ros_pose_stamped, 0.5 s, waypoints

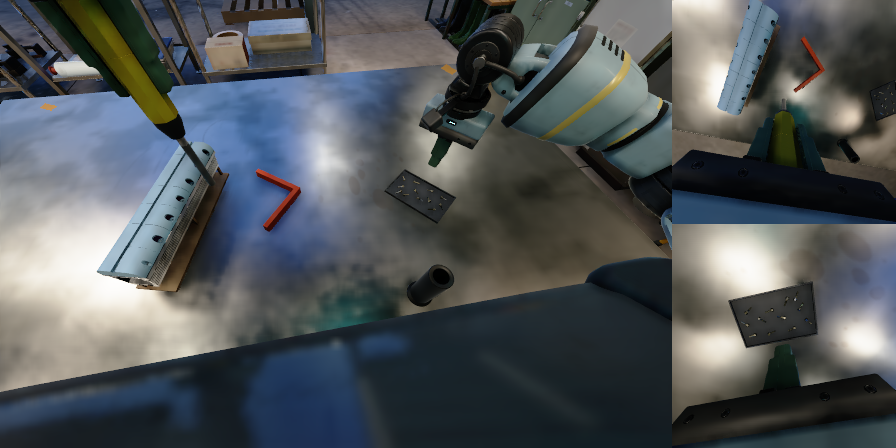R 550 -296 849, 0 0 -100, 75 66 0, 0. L 486 146 1086, -1 -1 -100, 0 -100 1, 30. Base. Camera 209 -11 1205, 51 -9 -85, -17 -99 0
right_pose: {position: {x: 0.5496, y: -0.2960, z: 0.8493}, orientation: {x: 0.415, y: 0.910, z: -0.001, w: 0.003}}
right_gripper: {position: 0.0000}
left_pose: {position: {x: 0.4859, y: 0.1459, z: 1.0857}, orientation: {x: 1.000, y: -0.002, z: -0.003, w: 0.005}}
left_gripper: {position: 0.0301}
base: {forward: 0.0000, left: 0.0000, turn_left: 0.000}

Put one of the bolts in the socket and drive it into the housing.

right_pose: {position: {x: 0.5495, y: -0.2974, z: 0.8351}, orientation: {x: 0.422, y: 0.907, z: 0.003, w: 0.002}}
right_gripper: {position: 0.0140}
left_pose: {position: {x: 0.4942, y: 0.1479, z: 1.0868}, orientation: {x: 1.000, y: 0.002, z: -0.002, w: 0.004}}
left_gripper: {position: 0.0003}
base: {forward: -0.0005, left: -0.0003, turn_left: 0.000}
